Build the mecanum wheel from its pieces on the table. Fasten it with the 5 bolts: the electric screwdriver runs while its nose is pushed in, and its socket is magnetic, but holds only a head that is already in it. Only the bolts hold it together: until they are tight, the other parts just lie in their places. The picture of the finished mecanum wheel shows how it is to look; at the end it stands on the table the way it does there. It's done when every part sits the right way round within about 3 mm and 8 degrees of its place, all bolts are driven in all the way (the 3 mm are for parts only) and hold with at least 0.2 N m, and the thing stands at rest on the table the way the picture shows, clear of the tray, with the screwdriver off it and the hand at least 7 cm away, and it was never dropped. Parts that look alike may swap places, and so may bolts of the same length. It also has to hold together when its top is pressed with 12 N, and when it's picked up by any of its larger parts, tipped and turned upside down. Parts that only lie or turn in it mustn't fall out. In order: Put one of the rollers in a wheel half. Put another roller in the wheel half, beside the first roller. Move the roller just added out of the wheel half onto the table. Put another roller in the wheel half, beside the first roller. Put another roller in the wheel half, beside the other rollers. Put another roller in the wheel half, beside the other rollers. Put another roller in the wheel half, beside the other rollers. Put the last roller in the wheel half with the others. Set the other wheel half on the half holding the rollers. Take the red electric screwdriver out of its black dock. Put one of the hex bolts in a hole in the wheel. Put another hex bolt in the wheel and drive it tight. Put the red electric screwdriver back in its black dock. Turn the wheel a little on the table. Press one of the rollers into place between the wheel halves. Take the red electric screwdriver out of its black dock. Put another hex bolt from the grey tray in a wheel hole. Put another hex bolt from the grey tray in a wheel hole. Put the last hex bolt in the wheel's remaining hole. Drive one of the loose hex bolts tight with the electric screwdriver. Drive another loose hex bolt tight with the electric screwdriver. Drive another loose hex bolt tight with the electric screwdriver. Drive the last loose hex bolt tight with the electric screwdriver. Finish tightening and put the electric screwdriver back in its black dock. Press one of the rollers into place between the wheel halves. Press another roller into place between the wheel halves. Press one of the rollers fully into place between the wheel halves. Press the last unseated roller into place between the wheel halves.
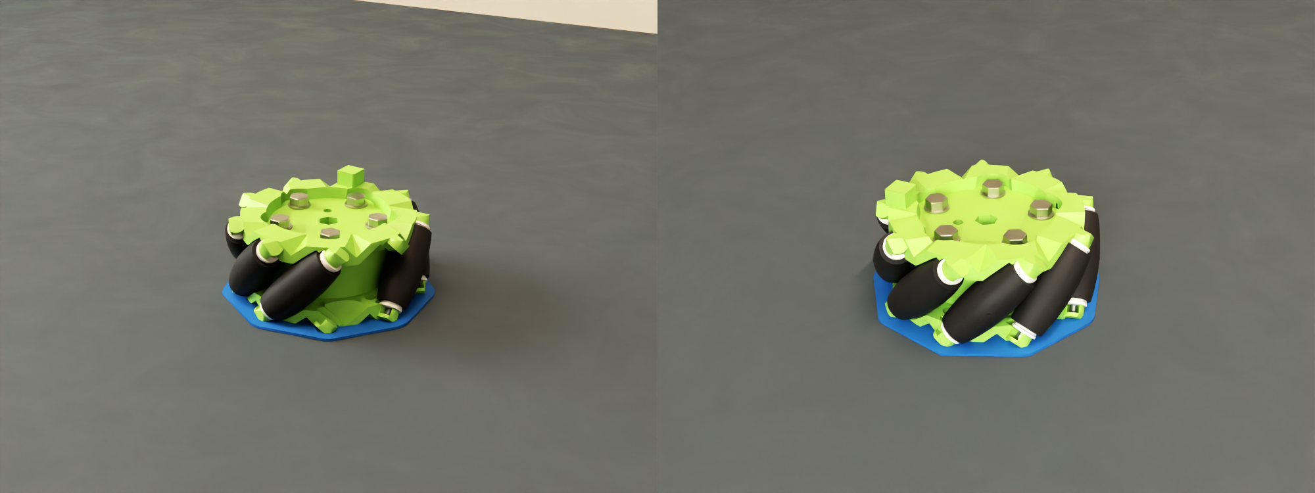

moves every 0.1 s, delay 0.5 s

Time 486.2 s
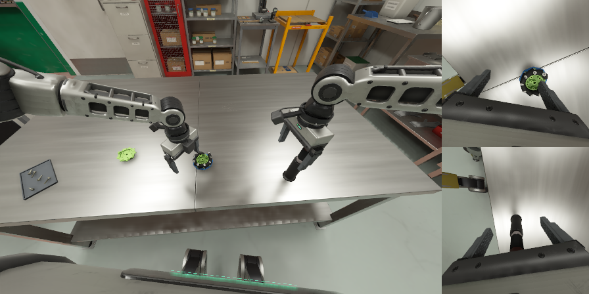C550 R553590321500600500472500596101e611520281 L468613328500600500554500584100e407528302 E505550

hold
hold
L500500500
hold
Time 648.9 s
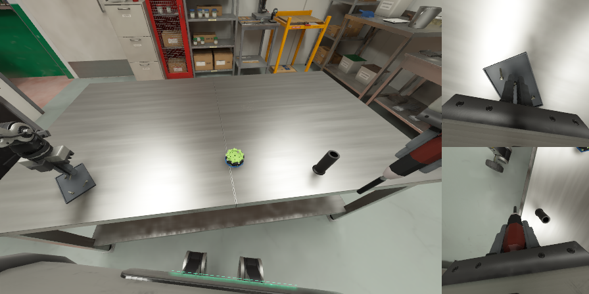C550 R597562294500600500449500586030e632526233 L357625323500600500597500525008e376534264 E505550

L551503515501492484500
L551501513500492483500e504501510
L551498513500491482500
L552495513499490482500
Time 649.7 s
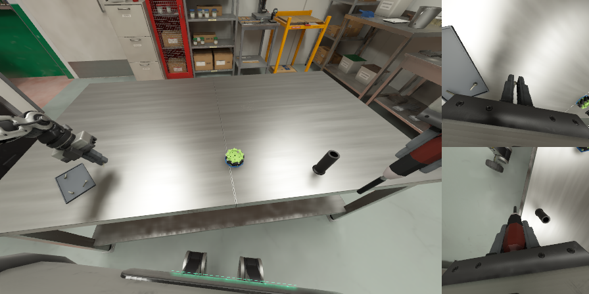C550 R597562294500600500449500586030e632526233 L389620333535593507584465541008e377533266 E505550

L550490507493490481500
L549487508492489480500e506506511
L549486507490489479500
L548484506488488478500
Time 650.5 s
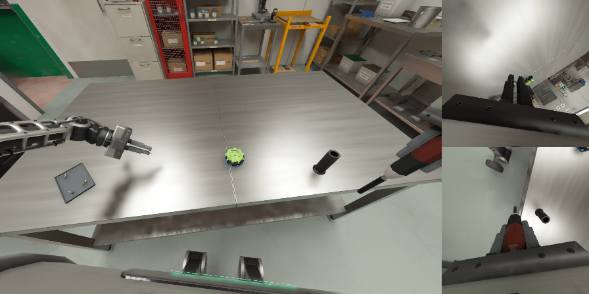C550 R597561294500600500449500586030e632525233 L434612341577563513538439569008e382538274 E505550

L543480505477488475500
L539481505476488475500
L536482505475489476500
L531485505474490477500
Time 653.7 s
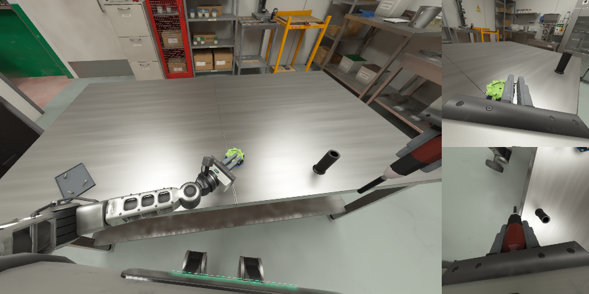C550 R597561294500600500449500586030e632526234 L518609331569512571571508430008e413588269 E505550

hold
hold
hold
hold
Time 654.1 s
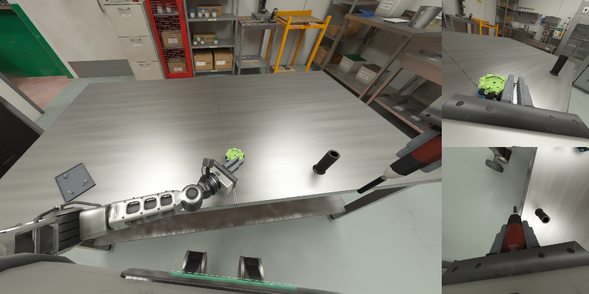C550 R597561294500600500449500586030e632526233 L519611330570513571571499430008e414589267 E505550

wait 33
L499500504
L497500509
L495501516
L494503520
L495505518
L497507512
L498507506
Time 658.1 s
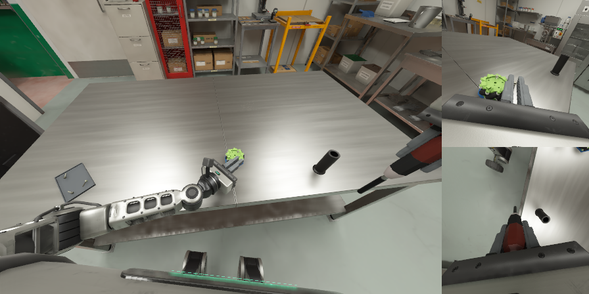C550 R597561294500600500449500586030e632526233 L519612331570513571571500430008e414589267 E505550

L499507501
hold
hold
hold
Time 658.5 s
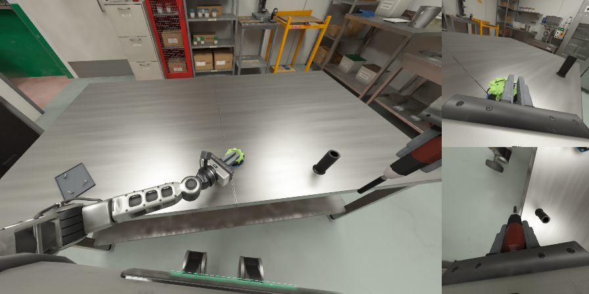C550 R597561294500600500449500586030e632526233 L516613338570513571571500430008e415589269 E505550

hold
hold
hold
hold
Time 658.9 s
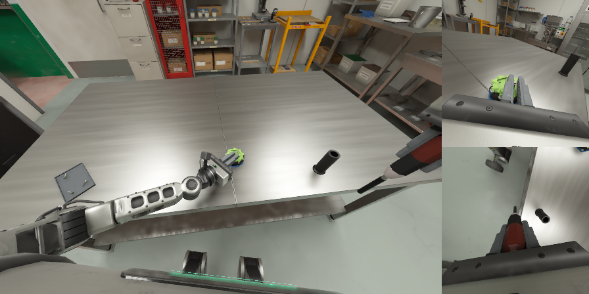C550 R597561294500600500449500586030e632526233 L516615339570513571571500430008e416590268 E505550

hold
hold
hold
L500500501
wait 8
L500502499
L500503499
L500503500
L500503500
hold
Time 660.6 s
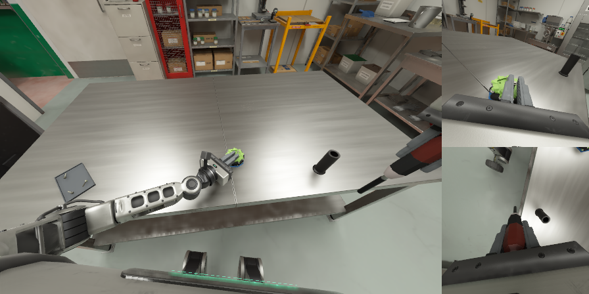C550 R597561294500600500449500586030e632526233 L516615339570513571571500430008e416590268 E505550

hold
hold
hold
hold
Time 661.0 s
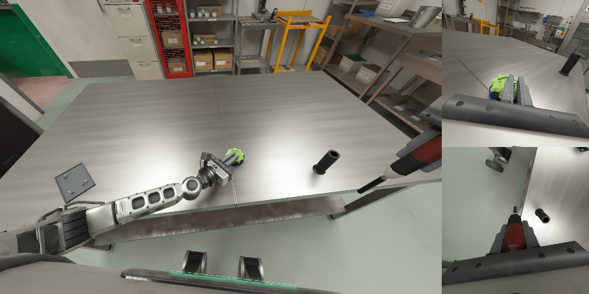C550 R597561294500600500449500586030e632526233 L516616339570513571571500430008e417591267 E505550

hold
hold
hold
hold
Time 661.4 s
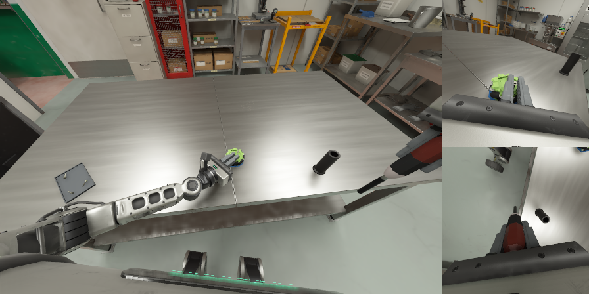C550 R597561294500600500449500586030e632526233 L516617339570513571571500430008e417591267 E505550

L500501499
L500502500
L500503500
L500503500
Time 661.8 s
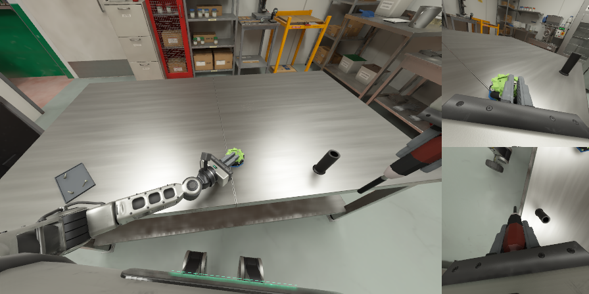C550 R597561294500600500449500586030e632526233 L516617339570513571571500430008e417591267 E505550

hold
hold
hold
hold
hold
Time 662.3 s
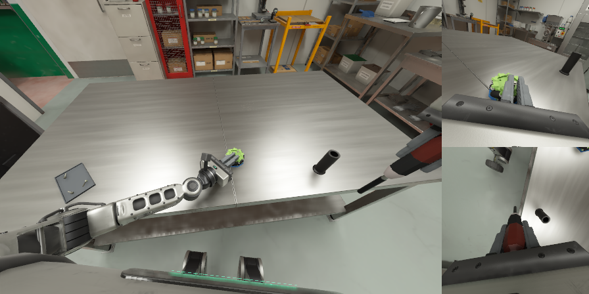C550 R597561294500600500449500586030e632526233 L516618339570513571571500430008e417591267 E505550

hold
hold
L500500500500500500514
L500500500500500500507
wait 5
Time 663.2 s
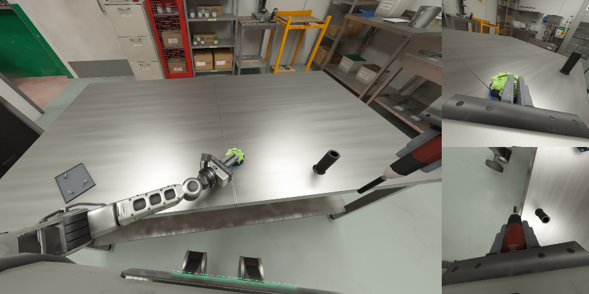C550 R597561294500600500449500586030e632526233 L516618339570513571571500430010e417591266 E505550

hold
hold
hold
hold
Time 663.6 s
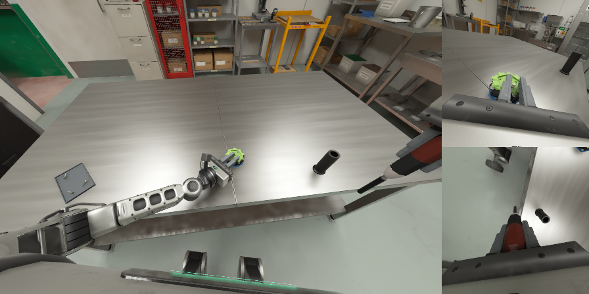C550 R597561294500600500449500586030e632526233 L516618339570513571571500430015e417591266 E505550

hold
hold
hold
hold
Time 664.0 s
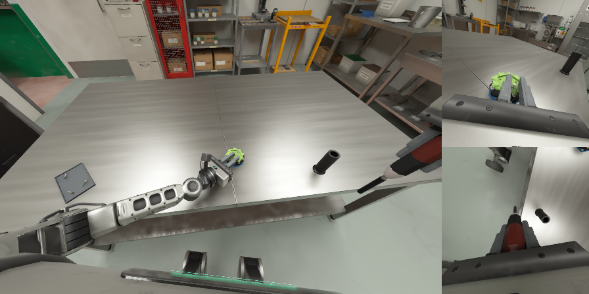C550 R597561294500600500449500586030e632526233 L516618339570513571571500430015e417591266 E505550

hold
hold
hold
hold
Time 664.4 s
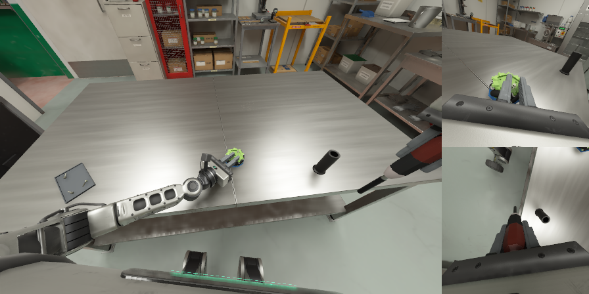C550 R597561294500600500449500586030e632526233 L516618339570513571571500430015e417591266 E505550

hold
hold
hold
hold
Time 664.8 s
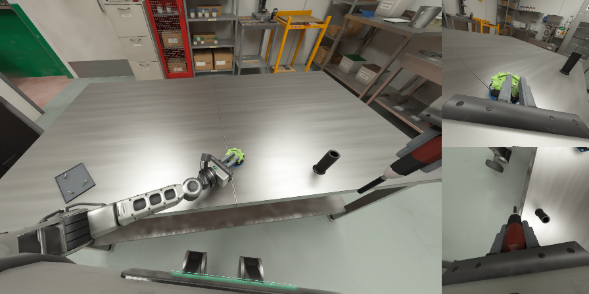C550 R597561294500600500449500586030e632526233 L516618339570513571571500430015e417591266 E505550

hold
hold
hold
hold
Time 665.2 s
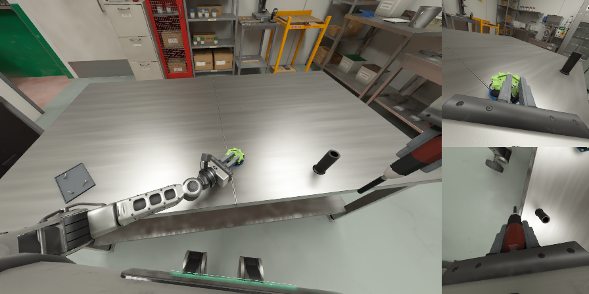C550 R597561294500600500449500586030e632526233 L516618339570513571571500430015e417591266 E505550

hold
hold
hold
hold
